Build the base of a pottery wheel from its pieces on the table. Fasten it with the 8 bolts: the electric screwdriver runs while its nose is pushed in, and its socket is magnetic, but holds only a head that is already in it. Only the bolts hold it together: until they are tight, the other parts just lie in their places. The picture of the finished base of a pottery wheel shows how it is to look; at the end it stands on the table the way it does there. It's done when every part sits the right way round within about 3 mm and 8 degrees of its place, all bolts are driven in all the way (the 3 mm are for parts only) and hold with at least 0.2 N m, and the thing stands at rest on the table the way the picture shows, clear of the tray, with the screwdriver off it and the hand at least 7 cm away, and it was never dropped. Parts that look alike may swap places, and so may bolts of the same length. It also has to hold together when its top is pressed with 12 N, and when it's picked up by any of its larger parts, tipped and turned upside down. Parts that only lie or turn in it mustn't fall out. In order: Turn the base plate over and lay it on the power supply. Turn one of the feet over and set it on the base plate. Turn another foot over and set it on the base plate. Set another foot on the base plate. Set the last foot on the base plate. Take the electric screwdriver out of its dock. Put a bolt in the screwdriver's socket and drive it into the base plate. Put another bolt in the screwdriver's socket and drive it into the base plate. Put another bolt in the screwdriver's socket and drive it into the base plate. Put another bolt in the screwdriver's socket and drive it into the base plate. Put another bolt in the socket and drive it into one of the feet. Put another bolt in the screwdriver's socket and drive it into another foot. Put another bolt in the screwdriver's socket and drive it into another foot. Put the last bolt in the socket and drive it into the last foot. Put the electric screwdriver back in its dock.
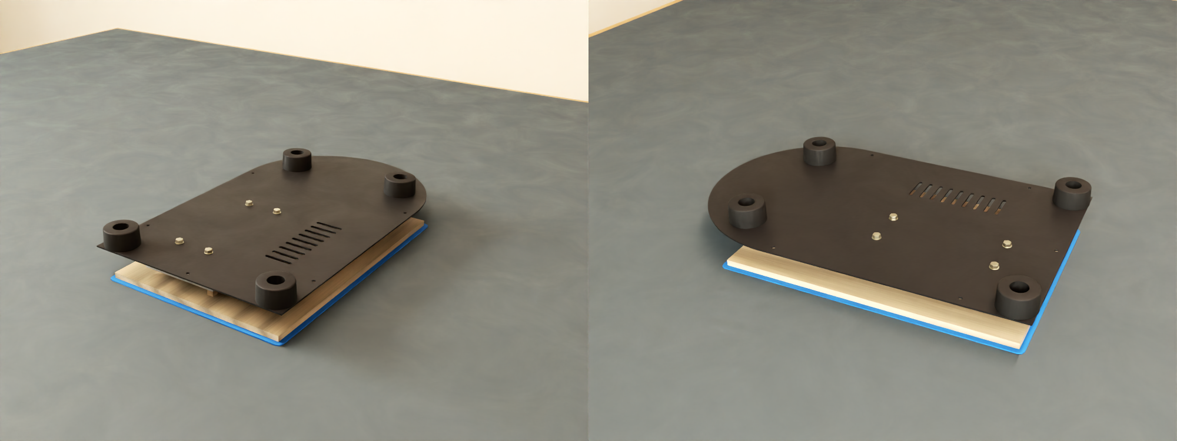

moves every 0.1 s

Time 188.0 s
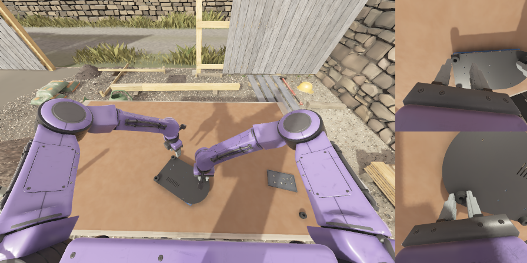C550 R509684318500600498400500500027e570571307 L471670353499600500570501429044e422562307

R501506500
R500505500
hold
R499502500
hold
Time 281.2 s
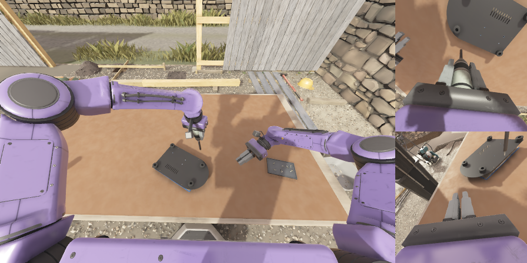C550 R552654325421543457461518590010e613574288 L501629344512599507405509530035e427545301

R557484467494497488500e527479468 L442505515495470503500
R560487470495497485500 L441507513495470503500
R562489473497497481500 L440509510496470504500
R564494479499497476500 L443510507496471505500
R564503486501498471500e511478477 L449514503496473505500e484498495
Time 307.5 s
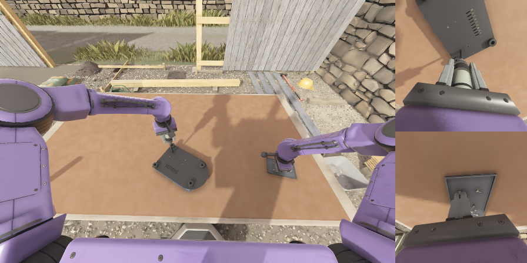C550 R611682329518598499509500600002e608555288 L467644351501600501406501467035e416546299

hold
hold
L499504500
hold
hold
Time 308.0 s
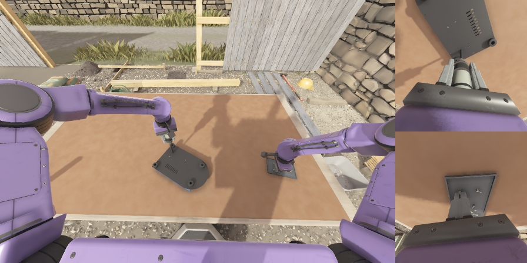C550 R611682329518598499509500600002e608555288 L467644351501600501406501467035e416546299

hold
L500503500
hold
L500503500
L500504500
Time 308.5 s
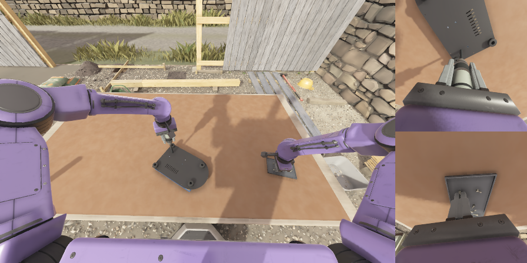C550 R611682329518598499509500600002e608555288 L467644351501600501406501467035e416546299

hold
hold
L500504500
hold
L500504500
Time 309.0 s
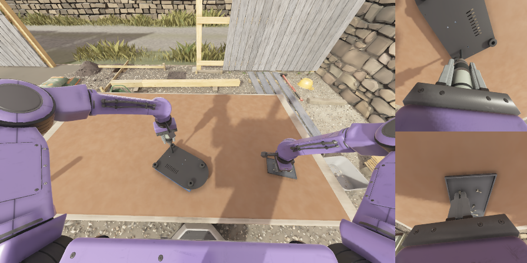C550 R612682329518598499509500600002e608555288 L467644351501600501406501467035e416546300

hold
hold
hold
hold
hold
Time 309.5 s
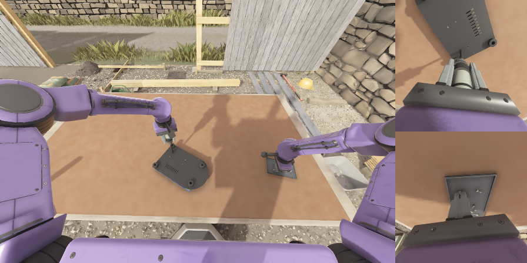C550 R612682329518598499509500600002e608555288 L467645351501600501406501467035e416546300

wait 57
R499497501 L500501500
R499492501 L500498500
R491487501496499504500 L500493500
R478484501491497510500 L500488500
R462485502486495517500 L502478499500500499500e494492493
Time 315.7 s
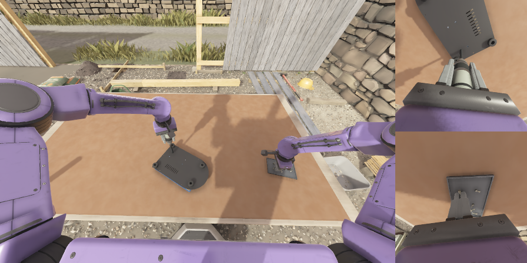C550 R609679329515599495508504600002e610553286 L467643351501600501406501467035e416545299

R450487504485493522500 L506466496501500497500
R441490506485492526500e508525502 L517462491502499493500
R435492507488492527500 L530462487504499488500
R433494509490492528500 L543470484504498485500e491489489
R432495510493492528500 L552478482504498484500
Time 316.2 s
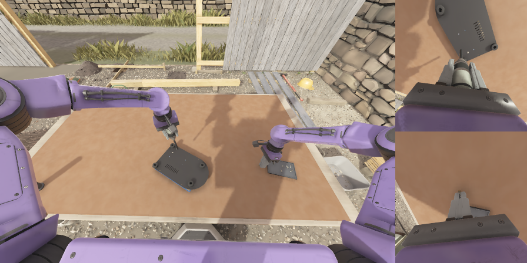C550 R585674331483596476492523597002e612562287 L476629347512599505407513466035e412540294

R432495511495492529500e494531512 L557488480504497485500
R432495512497492529500 L559495480504497486500
R432495513498492529500 L559502479505497487500e517496505
R432494513499493529500 L558504478505497488500
R432493514501494529500e485535512 L555506479505497489500
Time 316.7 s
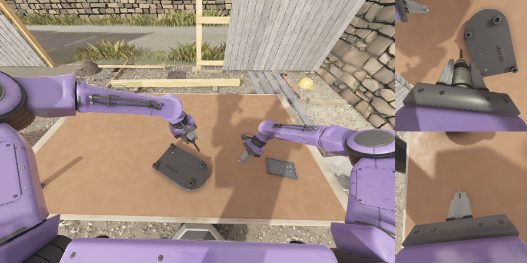C550 R557671336451580467471521593002e607574293 L499627339531594512413533464034e417537294

R433492514502495530500 L550506482504497490500e528494505
R437491514504495529500e483536509 L539507488503498492500
R442489513504497527500 L526508494502499495500
R453492510504498523500 L513509498
R465493507503499517500 L505506500
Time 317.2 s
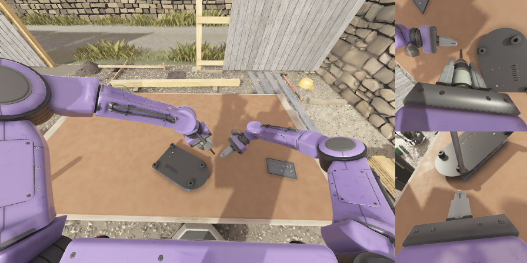C550 R532667341426557465460504591002e600587297 L515630335539590517418543463034e427536296

R479496505503500511500
R490498502
hold
R499500499500500500500
hold
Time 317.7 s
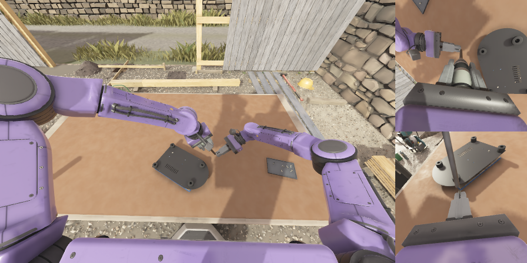C550 R527666343421551466460497591002e598590297 L515631335539590517418543463034e427536297

hold
hold
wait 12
L500500500
L501501501
L502502502
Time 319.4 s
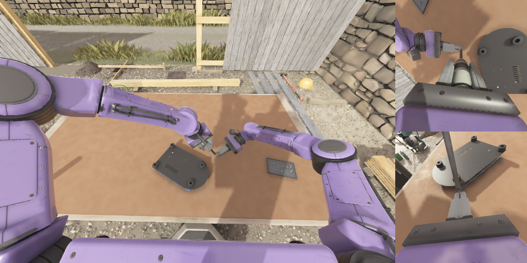C550 R526666343421551466459498591002e598590297 L515631335539590517418543463034e428536297

L502503502
L503503501
L502504501
R500499500 L502504501
L499499499
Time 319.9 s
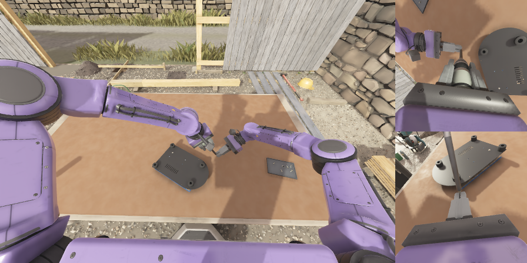C550 R527666343421551466459498591002e598590297 L516632336540590517418543463034e429537298

hold
hold
hold
hold
hold
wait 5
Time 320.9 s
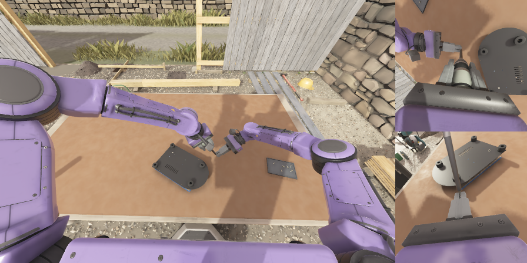C550 R527666343421551466459498591002e598590297 L516632336539590517418543463034e429537297

L500499500
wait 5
R500500499
L500500500
L501501500
hold
L502500501
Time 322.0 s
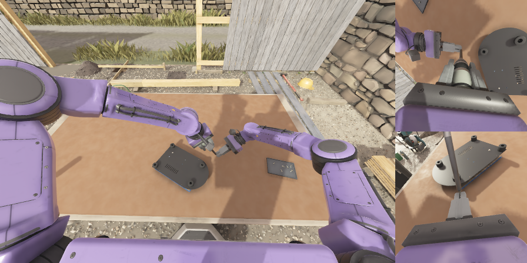C550 R527666343421551466459498591002e598590297 L516632336539590517418543463034e429537298

L503499501
L504498502
hold
L504498502
L507497503499500503500
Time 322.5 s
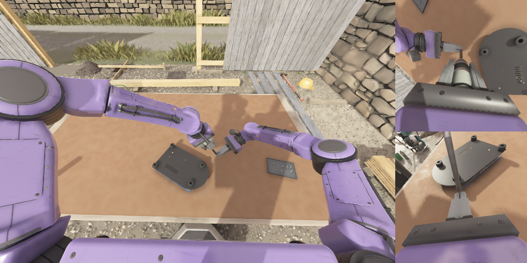C550 R527666343421551466460498591002e598590297 L517632336538591516417542463034e430537298

L510496504498500507500
L513495506496500511500
L515495507495500513500
L516496507495500513500
L514497505497502512500
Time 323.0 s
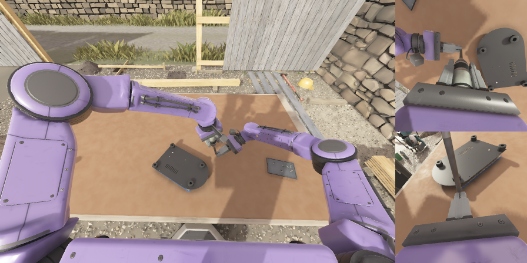C550 R527666343421551466460498591002e598590297 L522630339522597508411523460034e441539300

L510498503501515509500e518511505
L505499501505531506500
L502500500508549504500
L500500501510559503500e486520512
L500500500510563503500
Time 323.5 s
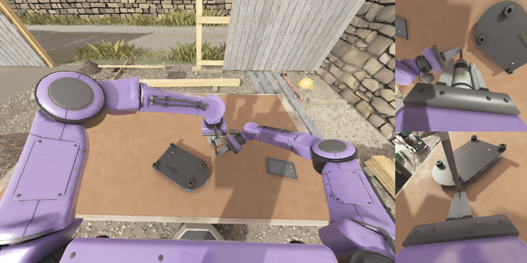C550 R527666343421552466459498591002e599590297 L523630338516599506402515516034e444544303

L500500501510560503500
L500500500508548502500e489518508
L500499500506533501500
L500499500503518500500
L500499500501508500500
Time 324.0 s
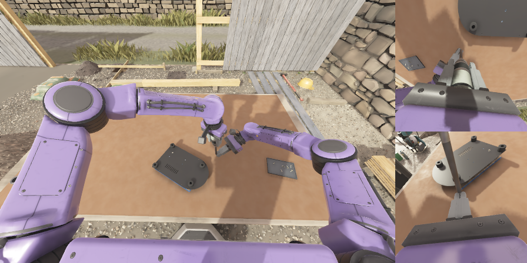C550 R527666343421551466459498591001e598590297 L522631338516598506425509566034e440551306

hold
hold
hold
hold
hold
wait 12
